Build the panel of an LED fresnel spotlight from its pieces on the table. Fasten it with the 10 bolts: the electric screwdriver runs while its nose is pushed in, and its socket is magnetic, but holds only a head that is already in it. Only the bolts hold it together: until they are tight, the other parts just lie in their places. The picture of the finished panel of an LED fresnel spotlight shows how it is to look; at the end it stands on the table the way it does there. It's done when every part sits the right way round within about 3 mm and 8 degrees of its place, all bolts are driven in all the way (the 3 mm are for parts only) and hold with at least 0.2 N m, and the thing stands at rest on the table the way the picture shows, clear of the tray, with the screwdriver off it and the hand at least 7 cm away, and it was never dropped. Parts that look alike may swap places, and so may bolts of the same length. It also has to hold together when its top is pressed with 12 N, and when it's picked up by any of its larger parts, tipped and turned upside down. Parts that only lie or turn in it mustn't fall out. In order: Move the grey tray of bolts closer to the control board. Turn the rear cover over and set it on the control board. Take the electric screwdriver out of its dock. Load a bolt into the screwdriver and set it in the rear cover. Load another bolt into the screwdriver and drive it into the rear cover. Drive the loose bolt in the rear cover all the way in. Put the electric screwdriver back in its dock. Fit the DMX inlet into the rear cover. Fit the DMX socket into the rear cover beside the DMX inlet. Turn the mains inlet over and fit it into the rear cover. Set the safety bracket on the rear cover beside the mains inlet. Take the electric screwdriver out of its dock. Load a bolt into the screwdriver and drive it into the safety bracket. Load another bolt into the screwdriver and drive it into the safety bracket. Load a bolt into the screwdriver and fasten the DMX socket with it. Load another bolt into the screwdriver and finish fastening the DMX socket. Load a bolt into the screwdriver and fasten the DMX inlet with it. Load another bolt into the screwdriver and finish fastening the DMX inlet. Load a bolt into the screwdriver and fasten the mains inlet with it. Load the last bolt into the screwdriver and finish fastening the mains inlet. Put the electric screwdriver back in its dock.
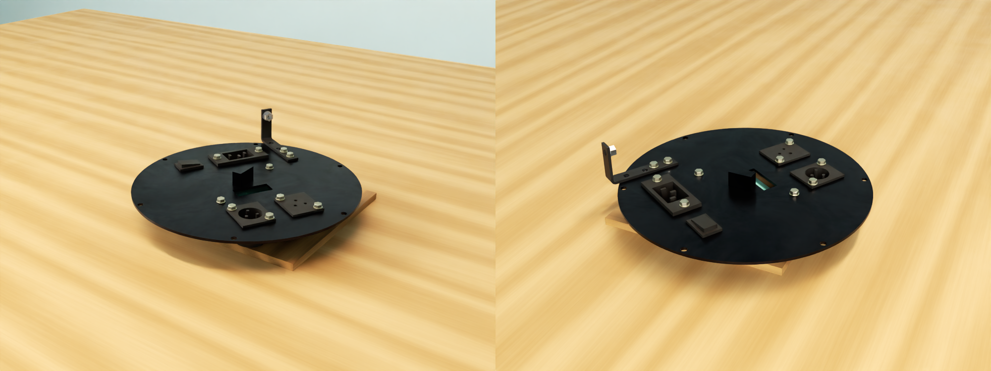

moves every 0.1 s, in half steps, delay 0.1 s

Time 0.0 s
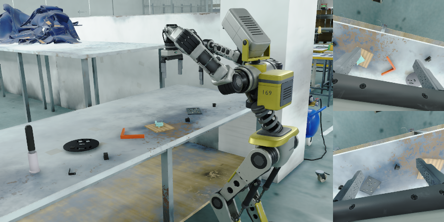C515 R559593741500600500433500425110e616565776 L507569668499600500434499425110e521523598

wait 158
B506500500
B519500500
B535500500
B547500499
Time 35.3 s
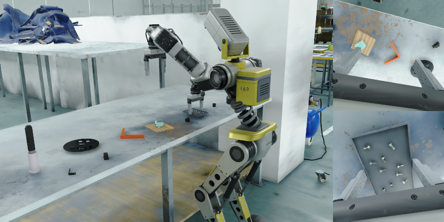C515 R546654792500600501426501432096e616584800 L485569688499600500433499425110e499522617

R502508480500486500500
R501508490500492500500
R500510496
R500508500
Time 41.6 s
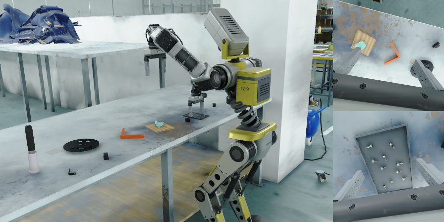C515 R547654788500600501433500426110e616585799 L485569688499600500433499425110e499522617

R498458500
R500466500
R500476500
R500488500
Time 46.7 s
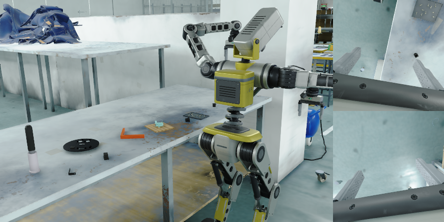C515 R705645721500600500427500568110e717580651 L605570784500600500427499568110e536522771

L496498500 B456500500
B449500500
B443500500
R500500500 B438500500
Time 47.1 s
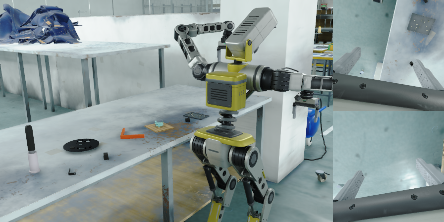C515 R689645704500600500426500568110e700581634 L589569766500600500426499568110e518523753

B434500500
B433500500
B434500500
B437500500
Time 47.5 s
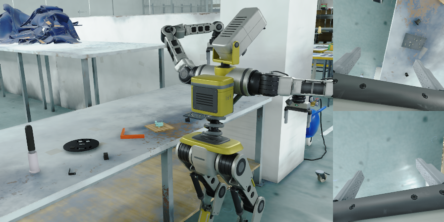C515 R669645682500600500426500568110e681581612 L569569745500600501426499568110e499523731

B442500500
B448500500
B455500500
B464500500
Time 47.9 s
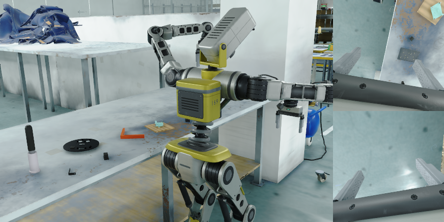C515 R653645665500600500426500568110e665581595 L553569727500600501426499568110e483523714

B473500500
B484500500
hold
R500502504500498500500 L500502502 B500500504
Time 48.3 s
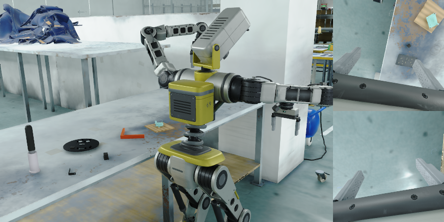C515 R648645659500600500426500568110e659581589 L548569721500600501426499568110e477523708

R497502510500496500500 L494502503500498500500 B500500512
R492498517500496500500 L482500502500494500500 B500500520
R487498525500494500500 L474498501500492500500 B500500528
R487500527500492500500 L473500503500494500500 B499500536
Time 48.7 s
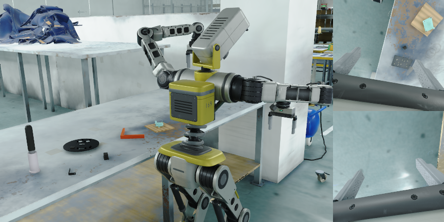C515 R645645667500600500422500563110e660581595 L541569722500600501422499562110e473523706

R485500526500492500500 L474500501500494500500 B499500543
R485498524500494500500 L472500497500494500500 B500500549
R485500522500494500500 L476500497500494502500 B500500555
R485500520500494500500 L478500497500494502500 B500500561
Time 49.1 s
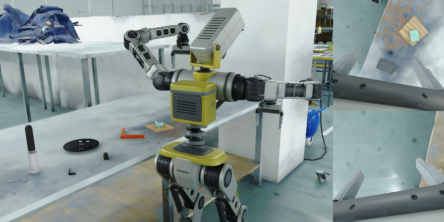C515 R630645689500600500410500544110e658581623 L517569721500600501410499544110e452527692

R484500516500494498500 L478500495500494500500 B500500567
R484500516 L480500496500494500500 B500500571
R486500512500496500500 L482500496500496500500 B500500575
R489500511 L487500494500496500500 B500500578
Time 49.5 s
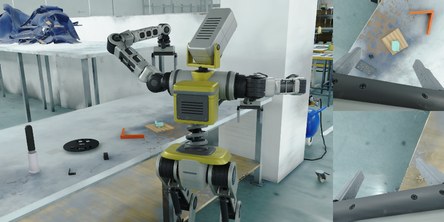C515 R611645708501600500403501524110e653582645 L494569714499600501403499523110e438528676

R489500509502496500500 L489500495 B500500580
R489500505 L493500495500498500500 B500500581
R494500501500498500500 L495500495 B500500582
R496500502 L496500496500498502500 B500500582
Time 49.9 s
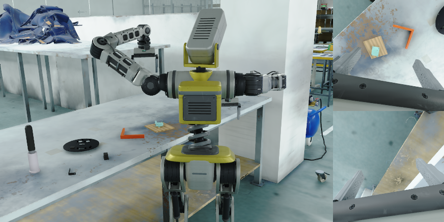C515 R579645726500600500400500493110e635582681 L465569696500600501400500493110e421531642

B500500582
B500500580
R504500500 L502500502 B500500578
R506500499 L503500506500502500500 B500500575
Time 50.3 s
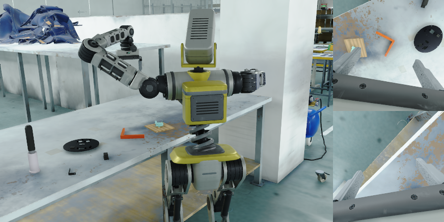C515 R554645732501600500404501472110e620582698 L449569679499600500404499471110e418531619

R510500499500502500500 L505498509 B500500571
R514500500500504500500 L507498509500504500500 B500500566
R516500498500504500500 L509500511500504500500 B500500561
R518500500500504500500 L508500515500504500500 B500500555
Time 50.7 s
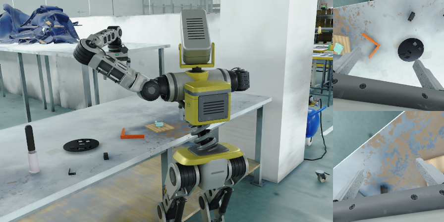C515 R528645733501600500412501452110e597582717 L437569659499600500412499452110e421529590

R520500502500506500500 L508500517500504500500 B500500549
R524500503500506500500 L508500519500506500500 B500500542
R524500503500506500500 L510500521500506500500 B500500535
R526500503500506500500 L510500521500506500500 B500500528
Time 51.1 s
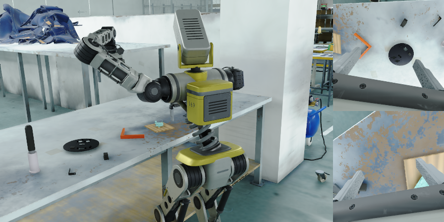C515 R518645732501600500417501445110e589582723 L433569650499600500417499445110e424527581

R526500503500506502500 L509500523500506500500 B500500521
R530500506500506500500 L509500525500508500500 B500500512
R530500506500506500500 L509500525500508500500
R528500503500506500500 L509500525500506500500
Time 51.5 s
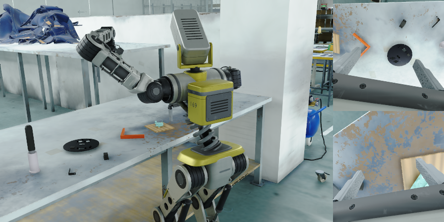C515 R518645732500600500417500445110e589581725 L433569651499600500416499445110e428523579

R522500503500506500500 L508500519500504500500
R512500501
L500500502
R500500500
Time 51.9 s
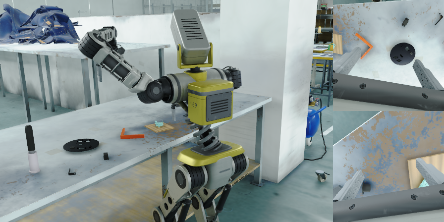C515 R521645733500600500415500447110e592581724 L434569653499600500415499447110e428522582

hold
L500500500500502500500
hold
L500500500
hold
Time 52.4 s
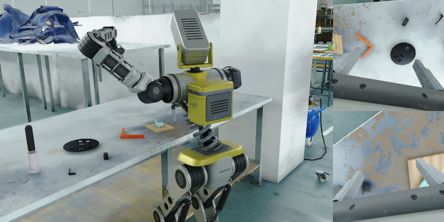C515 R521645733500600500415500447110e592581724 L434569653499600500415499448110e428522582

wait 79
L496500504502498500500
L487500507506496503500
L479500510511496505500
L470498515515494508500e502502484
L459496519519490510500
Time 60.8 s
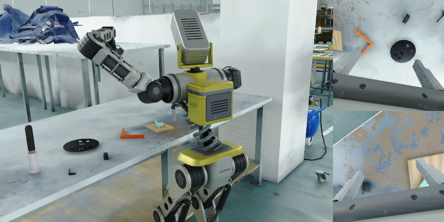C515 R521645733500600500415500447110e592581724 L431569655497600504416500446110e428523581

L449492522523488513500e503504478
L441490523529488513500
L433484524532488518500e500510470
L423480525534488520500e502510470
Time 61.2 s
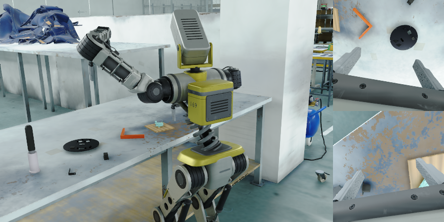C515 R521645733500600500415500447110e592581724 L419567660486596524421504438110e428525575

L415474524538488523500e502512468
L409468521539488525500
L406460515541488527500e498522464
L402454511543490529500e501522462
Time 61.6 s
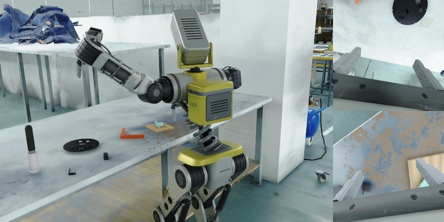C515 R521645733500600500415500447110e592581724 L403562664470585544426508434110e427527570

L405448507544494533500e501526462
L409444501544496535500e499532462
L416442496544500537500e496536463
L426440493542504539500e496538465
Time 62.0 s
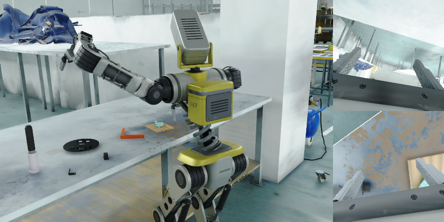C515 R521645733500600500415500447110e592581724 L382551666450557565427512433110e427533561

L439440491539508541500e496542469
L451444488537512543500e493546471
L465448486537516545500e491550473
L482454486533520546500e490556479
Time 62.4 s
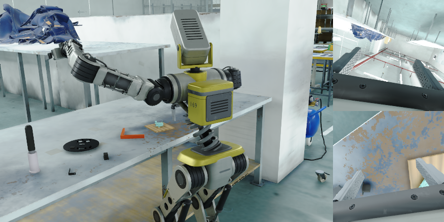C515 R521645733500600500415500447110e592581724 L367537664444513582418506443110e426545553

L495462489529522548500
L507474493524524549500e483564492
L519488496518528549500e484560498
L530504504511528546500
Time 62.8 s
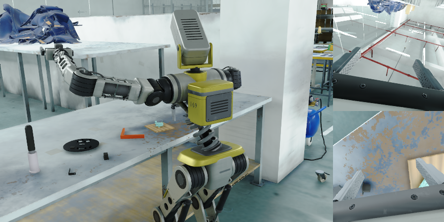C515 R521645733500600500415500447110e592581724 L367530661461478590411485458110e423558551

L539522515503530545500e480556514
L546530524499532544500
L554546535493534543500
L564562542487536543500
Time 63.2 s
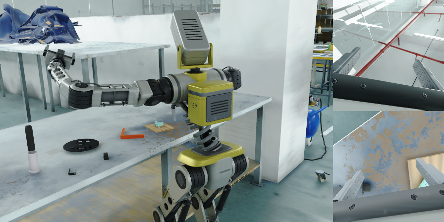C515 R521645733500600500415501447110e592581724 L374534664489469594412460476110e420566554

L569572544481538542500e477534540
L569582544473538543500e479520542
Re500502500 L568590540469538545500e479508544
L562598534465538542500e480504546
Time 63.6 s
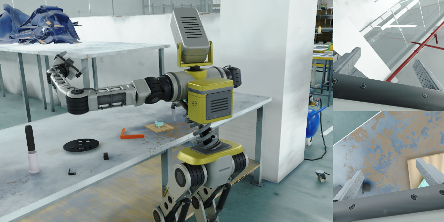C515 R521645733500600500415500447110e592579724 L389549673524484596427432507110e415573562

L563606530456540549500e480494552
Re502502502 L548604518452536547500e482484552
L528600503451530542500
L511590491446528544500e488474547
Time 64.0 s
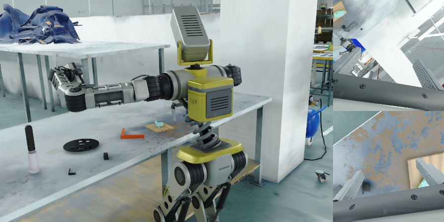C515 R521645733500600500415500447110e592580724 L400570679547521586457421543110e411572572

Re500496502 L498576482449522542500
L483568470451516539500e496466534
Re502508502 L470556466451510539500
L464534462455508537500e501456526
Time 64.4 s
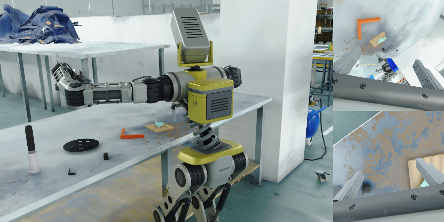C515 R521646733501600500415501447110e592580724 L400588675546565560490437577110e409568581

L459528455456504533500
L451508452458500533500e504458521
L453504452460496530500
L457496457466496528500e506470517
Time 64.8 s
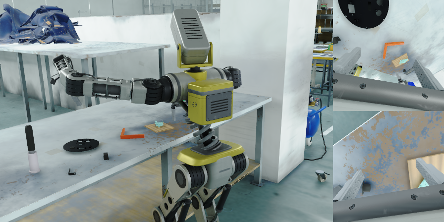C515 R521645733500600500415500447110e592581724 L391594666527591532506465593110e409560586

Re500498500 L461490459471494525500
L464484462473494521500
L470484468478494518500
L477488473482494514500
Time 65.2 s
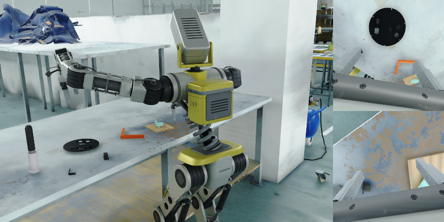C515 R521645733500600500415501447110e592581724 L382591656507599509506491599110e410552589

L482486480487496511500
L489490487491496507500
L495496493496498504500
hold
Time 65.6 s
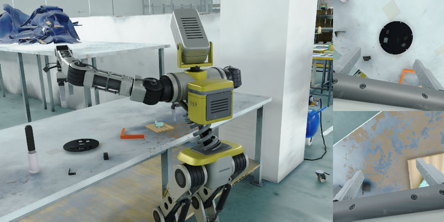C515 R521645733500600500415501447110e592581724 L378589652500600500502500600110e411551590

hold
hold
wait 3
L500506500500500500460
L502516500500500500460
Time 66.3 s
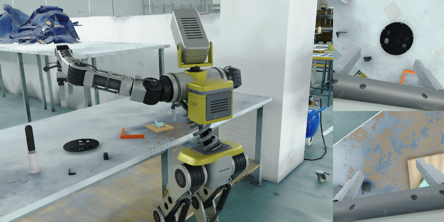C515 R521645733500600500415500447110e592581724 L378589652500600500503500600090e411551590

L500534500500500500468
L498554500
L496574500
L494590499
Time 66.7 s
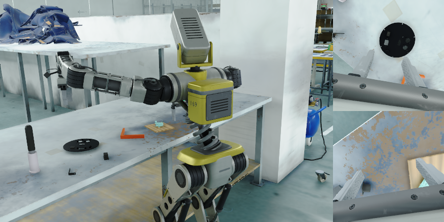C515 R521645733500600500415500447110e592581724 L378598652500600500503500600058e410554589

L496598500
L500598498
L502596500
L500592500e498520504
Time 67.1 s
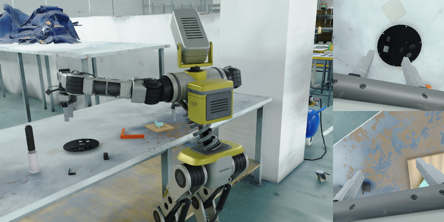C515 R521645733500600500415500447110e592581724 L378622652500600500503500600058e409562587

L500582500
L502566500
L502548500
L502528500
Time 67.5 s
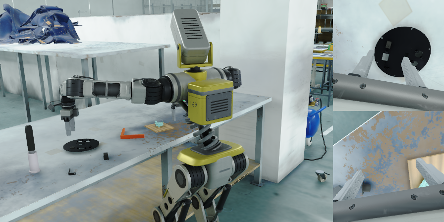C515 R521645733500600500415500447110e592581724 L378636652500600500503500600058e408565588

L502512500
L500504500
hold
L500500500
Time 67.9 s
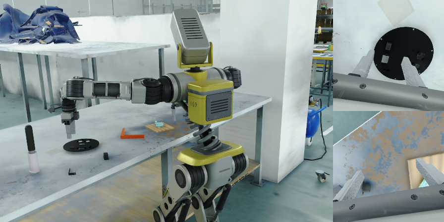C515 R521645733500600500415501447110e592581724 L378639652500600500503500600058e408566589

hold
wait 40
L500500500500500500475
L500506500
L500512500
